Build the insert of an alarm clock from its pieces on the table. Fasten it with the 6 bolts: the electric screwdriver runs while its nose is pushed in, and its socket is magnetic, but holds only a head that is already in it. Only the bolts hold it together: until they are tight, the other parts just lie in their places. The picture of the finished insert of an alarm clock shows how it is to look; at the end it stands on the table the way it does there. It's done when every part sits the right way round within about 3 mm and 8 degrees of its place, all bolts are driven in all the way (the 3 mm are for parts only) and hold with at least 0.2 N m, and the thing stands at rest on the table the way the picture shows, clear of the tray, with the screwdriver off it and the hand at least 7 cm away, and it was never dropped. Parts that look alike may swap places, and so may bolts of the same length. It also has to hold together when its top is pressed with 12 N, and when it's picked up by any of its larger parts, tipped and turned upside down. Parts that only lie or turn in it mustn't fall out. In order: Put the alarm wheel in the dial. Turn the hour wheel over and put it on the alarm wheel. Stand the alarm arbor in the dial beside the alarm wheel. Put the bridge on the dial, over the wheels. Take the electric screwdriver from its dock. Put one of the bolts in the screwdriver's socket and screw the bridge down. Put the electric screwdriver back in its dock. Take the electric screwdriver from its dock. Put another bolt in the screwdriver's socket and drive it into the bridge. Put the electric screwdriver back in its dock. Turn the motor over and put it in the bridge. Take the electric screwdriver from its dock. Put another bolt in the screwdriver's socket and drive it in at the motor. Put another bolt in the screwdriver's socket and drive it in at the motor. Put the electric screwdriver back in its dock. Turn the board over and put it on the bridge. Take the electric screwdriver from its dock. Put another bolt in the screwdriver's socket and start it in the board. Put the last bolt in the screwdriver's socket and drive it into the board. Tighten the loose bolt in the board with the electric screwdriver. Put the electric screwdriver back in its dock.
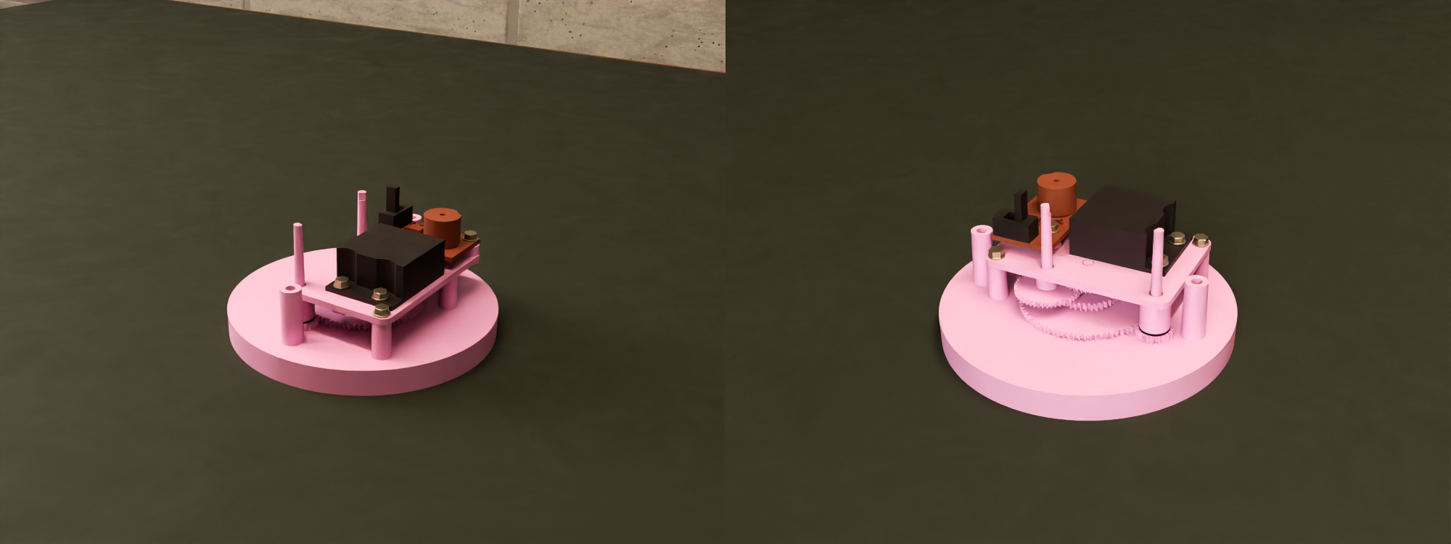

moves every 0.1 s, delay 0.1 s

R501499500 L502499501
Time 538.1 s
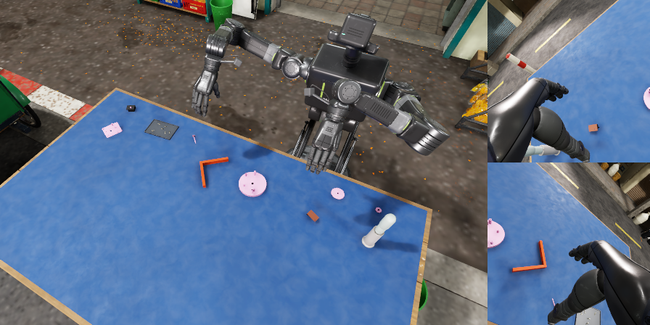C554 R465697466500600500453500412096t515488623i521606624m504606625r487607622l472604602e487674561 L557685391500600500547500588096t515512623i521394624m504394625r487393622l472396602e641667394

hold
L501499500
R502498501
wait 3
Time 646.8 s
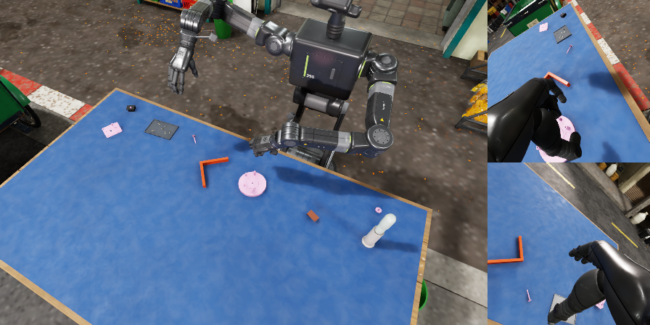C554 R444679478500600500453500412096t515488623i521606624m504606625r487607622l472604602e468649574 L519735434506599515595499469036t515489613i515417614m506457574r490460566l479461559e616694411

B500511500
B500518500
B500524500
B500530500
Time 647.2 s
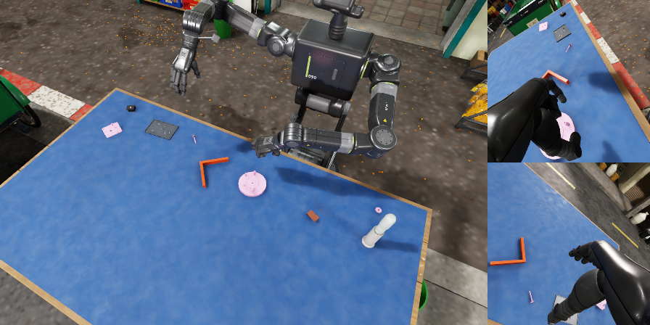C554 R449679475500600500453500412096t515488623i521606624m504606625r487607622l472604602e475649571 L524735432506599515595499469036t515489613i515417614m506457574r490460566l479461559e622694408

B500535500
B500541500
B500546500
B500550500
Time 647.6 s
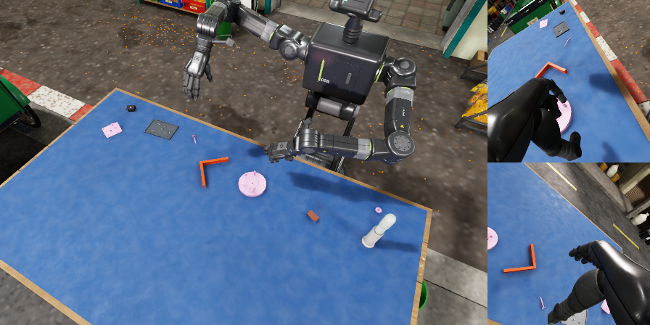C554 R466679466500600500453500412096t515488623i521606624m504606625r487607622l472604602e490649563 L541735423506599515595499469036t515489613i515417614m506457574r490460566l479461559e638694400

B500555501
B500559501
B501562500
B501564500
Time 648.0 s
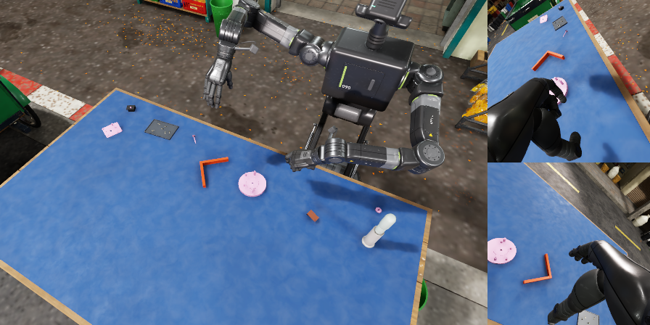C554 R486679455500600500454500411096t515488623i521606624m504606625r487607622l472604602e513649551 L561735412506599515595499469036t515489613i515417614m506457574r490460566l479461559e660694388

B500568500
B500569500
B500571500
B500572501
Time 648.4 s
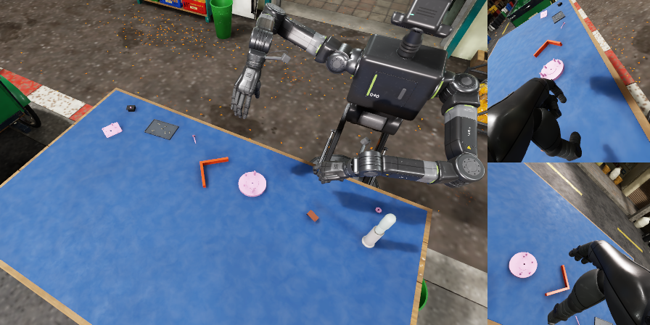C554 R512679441500600500454500411096t515488623i521606624m504606625r487607622l472604602e540649536 L587735398506599515595499469036t515489613i515417614m506457574r490460566l479461559e688694373

B500572501
B500571500
B500570500
L501499501 B500569500
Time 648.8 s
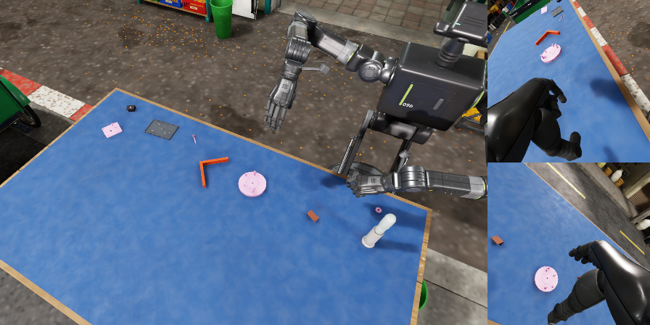C554 R541679426500600500454500411096t515488623i521606624m504606625r487607622l472604602e568649521 L616735383506599515595499469036t515489613i515417614m506457574r490460566l479461559e716694359

B500568500
B500566500
B500562501
B501559500
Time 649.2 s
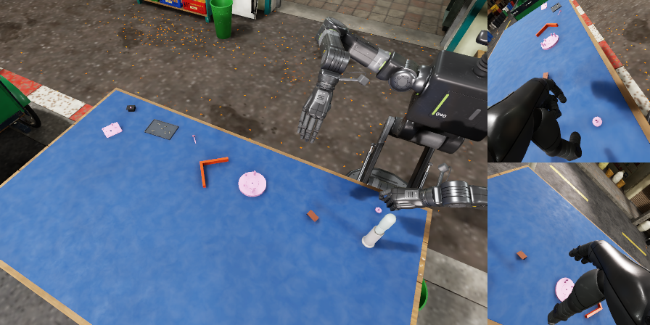C554 R567679412500600500454500411096t515488623i521606624m504606625r487607622l472604602e594649508 L642735369506599515595499469036t515489613i515417614m506457574r490460566l479461559e742694345

B501555500
B500552500
B500547501
B500542500
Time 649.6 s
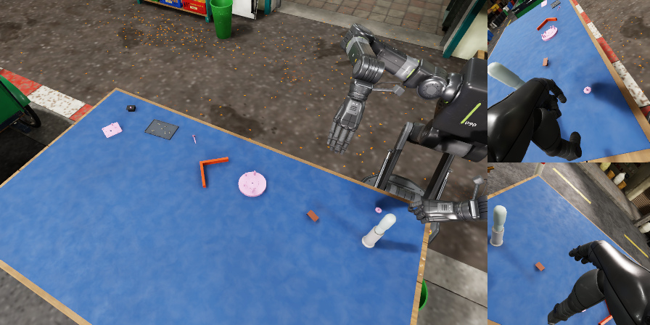C554 R588679401500600500454500411096t515488623i521606624m504606625r487607622l472604602e614649497 L663735358506599515595499469036t515489613i515417614m506457574r490460566l479461559e762694334

B500537500
B500531500
B500525500
B500519500
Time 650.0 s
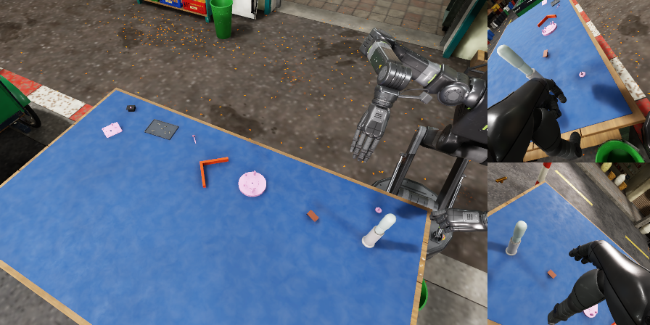C554 R602679393500600500454500411096t515488623i521606624m504606625r487607622l472604602e627649490 L677735351505599515595499469036t515489613i515417614m506457574r490460566l479461559e775694328

B500513500
B500507500
hold
hold
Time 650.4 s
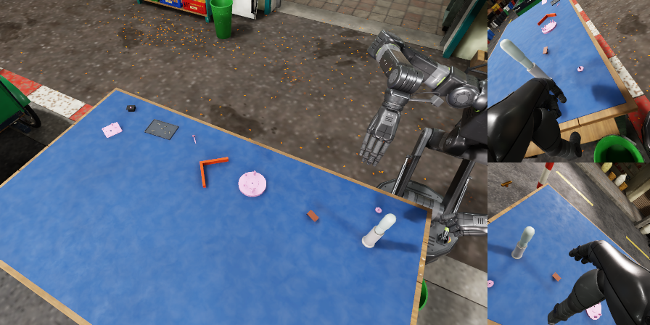C554 R607679391500600500454500411096t515488623i521606624m504606625r487607622l472604602e630649488 L682735348505599515595499469036t515489613i515417614m506457574r490460566l479461559e778694326

hold
hold
hold
hold
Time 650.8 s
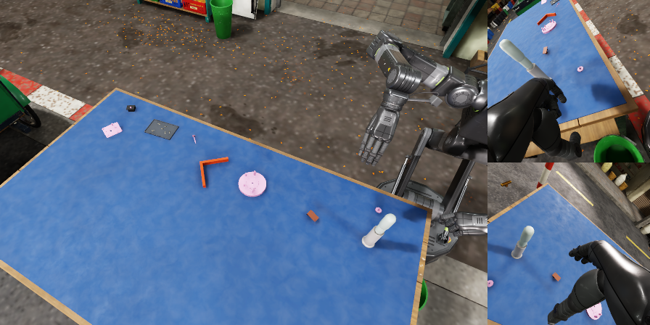C554 R606679391500600500454500411096t515488623i521606624m504606625r487607622l472604602e630649488 L681735349506599515595499469036t515489613i515417614m506457574r490460566l479461559e778694326

hold
hold
hold
hold
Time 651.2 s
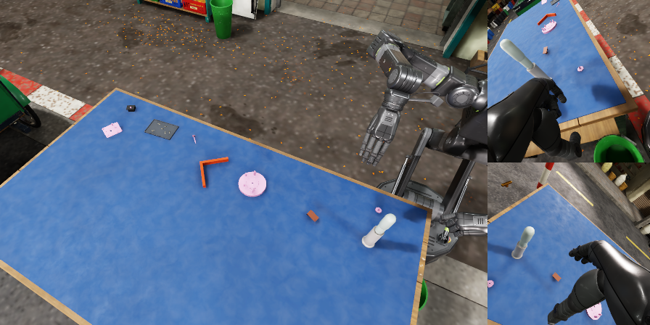C554 R606679391500600500454500411096t515488623i521606624m504606625r487607622l472604602e630649488 L681735349506599515595499469036t515489613i515417614m506457574r490460566l479461559e778694326

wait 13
Ri499500500m500496500
Ri497500500m500476497r500484501l500495502
Ri496500500m501450480r500456492l502471507
Ri495500500m502445456r502438465l506442491
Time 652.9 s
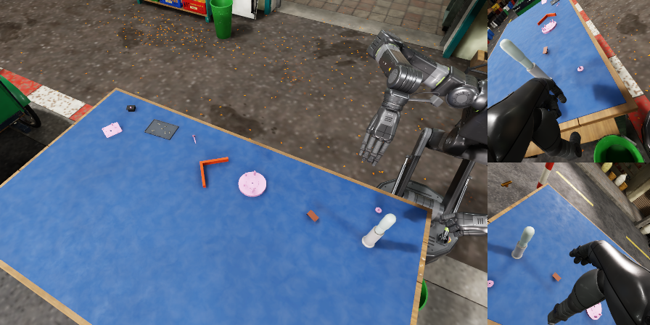C554 R606679391500600500454500411089t515488623i518606624m504579621r487587622l472595606e630649488 L681735349506599515595499469036t515489613i515417614m506457574r490460566l479461559e778694326

Rm502466457r503452448l507442463
Rm501488473r502478458l505467455
Rm501497492r501497480l501493467
Rm500499495r500500495l500500489
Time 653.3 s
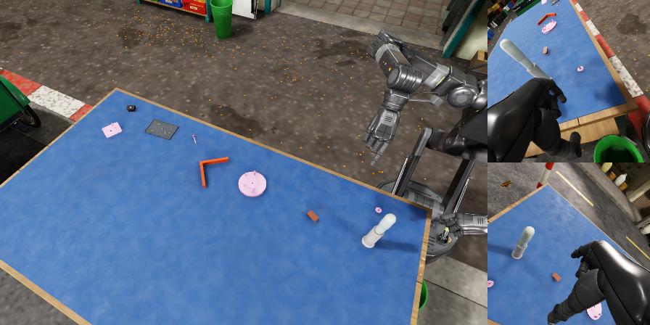C554 R606679391500600500454500411072t515488623i515605624m506544578r490539571l478539565e630649488 L681735349506599515595499469036t515489613i515417614m506457574r490460566l479461559e778694326

Rr500500498l501500498
Rm500500497r500501497l500500498
Rr500501497l500500498
Rr500500498
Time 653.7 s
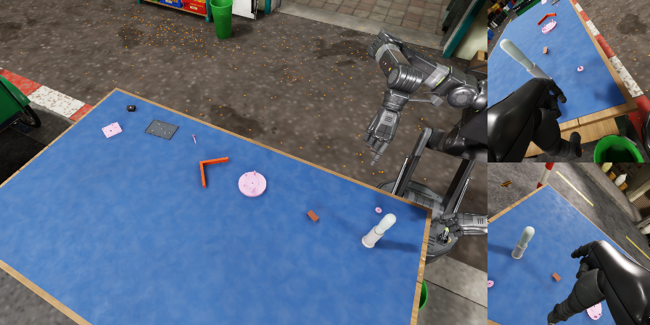C554 R606679391500600500454500411072t515488623i515605624m506544574r490540567l479539561e630649488 L681735349506599515595499469036t515489613i515417614m506457574r490460566l479461559e778694326

R503501500t500505502i500490502r500500499l500500499
R505507499t500510501i500484500
R508515498t500511501i500484497
R512525496t500511500i500488490
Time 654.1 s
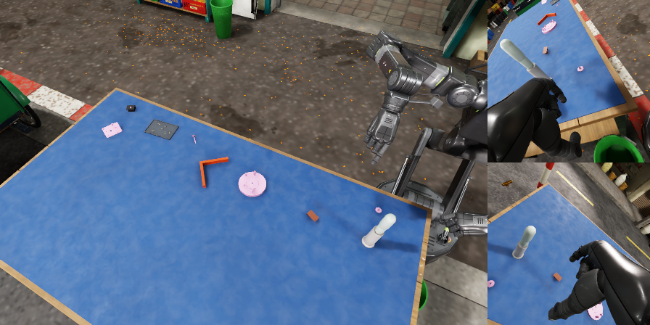C554 R608683391500600500454500411055t515497624i515589624m506544574r490540566l478539560e630651489 L681735349506599515595499469036t515489613i515417614m506457574r490460566l479461559e778694326

R516533494t500510495i501489483
R520541493t500512489i501489487
R522544493t500512483i501490492
R523545493t500510486i500497498
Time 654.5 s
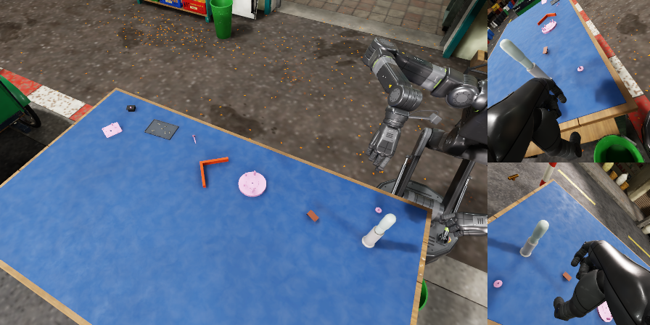C554 R615699388500600500454500411032t516512614i516575608m506544574r490540566l478539560e627659488 L681735349506599515595499469036t515489613i515417614m506457574r490460566l479461559e778694326

R522544494t500509494i500499500
R520543496t500503501i501495499m500500499r500500499l501500499
R519543495t501510499i502486496m500500497r500500497l501500497
R519543493t501516495i503481492
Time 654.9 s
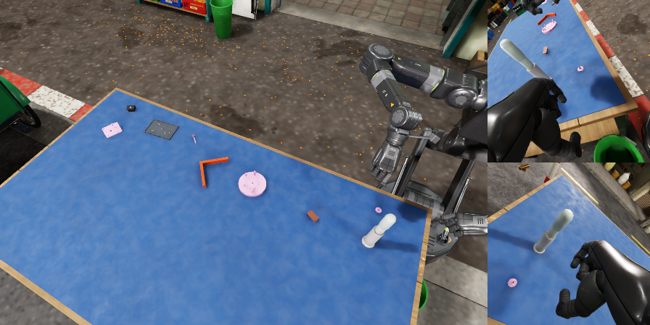C554 R623718386500600500454500411020t516520609i517568606m506544573r490540565l479539559e626663486 L681735349506599515595499469036t515489613i515417614m506457574r490460566l479461559e778694326

R521545492t502517493i503484493m500500497r500500497l501500497
R521545491499500501500t500496500i498510504m500500502r500500502l500500502
R520547491i497515506r500500502l500500502
R520546491i497515506l500500503
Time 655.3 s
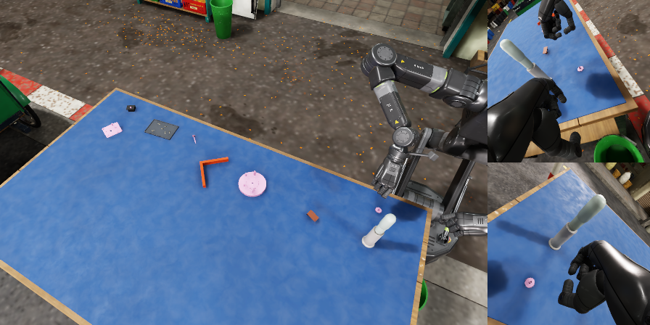C554 R631738382499600500454500411013t517527606i518566606m506543573r490540565l479539558e623656473 L681735349506599515595499469036t515489613i515417614m506457574r490460566l479461559e778694326

R518543493m500500501r500500501
R512538495499499500500
R505531497e496510476
R502523499e498504480
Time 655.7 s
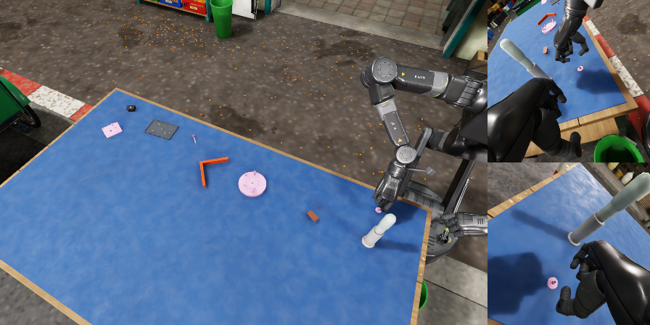C554 R636755380500600500455500411020t516523607i517572608m506543574r490540566l479539560e620660460 L681735349506599515595499469036t515489613i515417614m506457574r490460566l479461559e778694326

R501513500
R501506501
hold
hold
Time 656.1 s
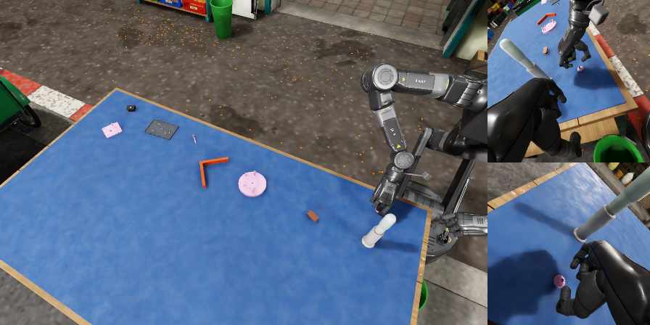C554 R636759380500600499455499411020t516523607i517572608m506543574r490540566l479539560e619661457 L681735349506599515595499469036t515489613i515417614m506457574r490460566l479461559e778693326

hold
hold
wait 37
R501501500e501497495
R501503500 Le499501499
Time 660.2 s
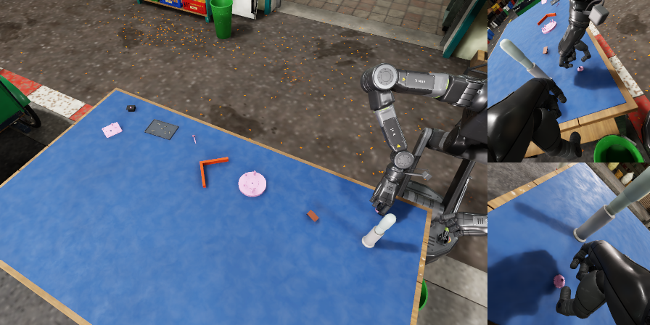C554 R636759380500600499455499411020t516523607i517572608m506543574r490540566l479539560e620660456 L681734349505599515595499469036t515489613i515417614m506457574r490460566l479461559e778694326

R501504500501500500500
R501502500
R501506502
R500505500e500501494
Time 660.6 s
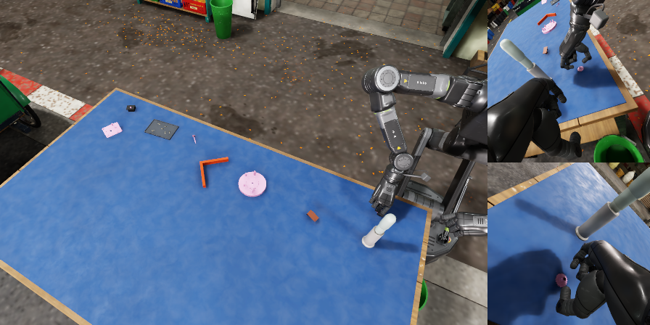C554 R636762380500600500455500411020t516523607i517572608m506543574r490540566l479539560e619660454 L681735349506599515595499469036t515489613i515417614m506457574r490460566l479461559e778694326

R501505500
R501505500e500499492
R501504500500501500500 Le499500500
R501504500e501499492
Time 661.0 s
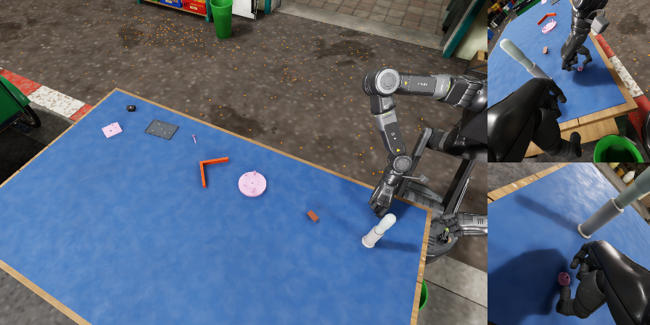C554 R636764379500600500454500411020t516523607i517572608m506543574r490540566l479539560e620660451 L681734349505599515595499469036t515489613i515417614m506457574r490460566l479461559e778693326

R501506501 Le499503499
R501502499
R501501500
hold
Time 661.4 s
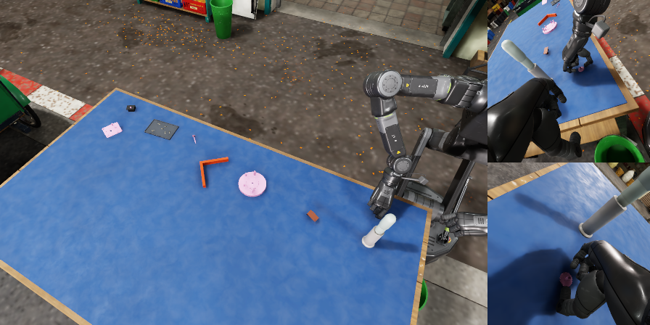C554 R636766380500600500454500411020t516523607i517572608m506543574r490540566l479539560e620660448 L681735349506599515595499469036t515489613i515417614m506457574r490460566l479461559e778694326

R501500500
hold
R501500499
R501500500
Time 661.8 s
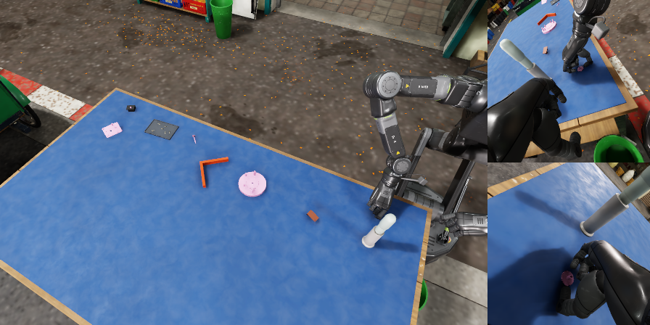C554 R636767379500600500454500411020t516523607i517572608m506543574r490540566l479539560e620661448 L681735349506599515595499469036t515489613i515417614m506457574r490460566l479461559e778694326

hold
R501501501501500500500
R502501501
R501498501500500500500
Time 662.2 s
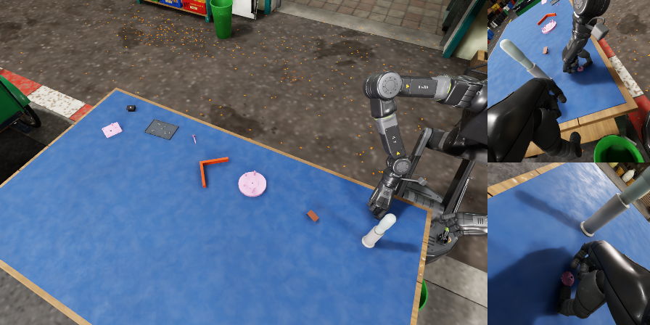C554 R636767379500600501454501411020t516523607i517571607m506543574r490540566l479539560e620661447 L681735349506599515595499469036t515489613i515417614m506457574r490460566l479461559e778694326

R502498501
hold
hold
hold
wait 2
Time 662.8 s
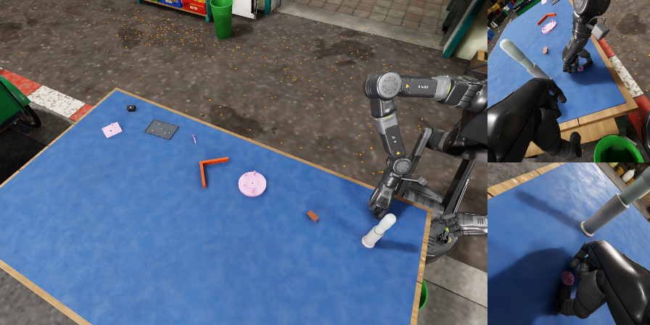C554 R636767379500600500454500411020t516523607i517572608m506543574r490540566l479539560e620661448 L681735349506599515595499469036t515489613i515417614m506457574r490460566l479461559e778694326

R501499501
R501500501
R501501502t501503500i501497500
R501501502501500500500t501505500i501495500
hold
Ri500495501
Ri500496501
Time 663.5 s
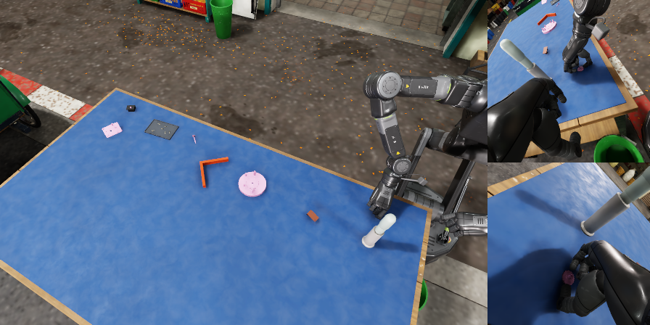C554 R636767380500600501454501411014t517527607i518567607m506543574r490540566l479539560e620661448 L681735349506599515595499469036t515489613i515417614m506457574r490460566l479461559e778694326

Rt500501500i500496501
R501500501t500502500i500495501
R501497501t500503500i500498501
R501494501t500501499i500499499
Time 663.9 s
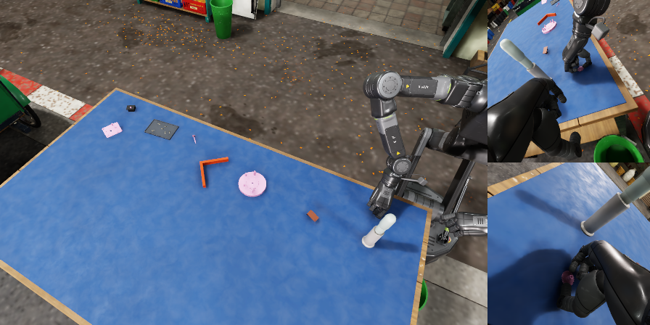C554 R636767379500600501454501411011t517528607i518564608m506543574r490540566l479539560e620660448 L681735349506599515595499469036t515489613i515417614m506457574r490460566l479461559e778694326

R500490501t500503498i500497498m500500498r500501498l500501498
R500484501t500503498i501496497m500500497r500500497l501500497
R501476501t501505498i501494498m500500497l501500497
R501470500m500500497r500500497l501500497
